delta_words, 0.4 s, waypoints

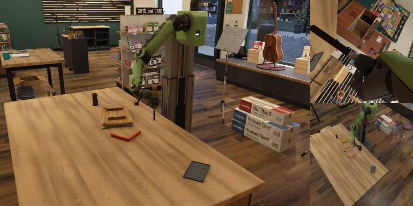R 2 530 1426, 4 5 -100, 100 3 4, 0, tips 35 65 102, 20 39 66, 6 38 66, -10 36 60. Base. Camera 750, 0 34 94, 100 -1 0

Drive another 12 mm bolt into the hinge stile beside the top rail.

R right 1 up 1 tipaway 0t500501499i501508492m499508494r500508494 B379500500
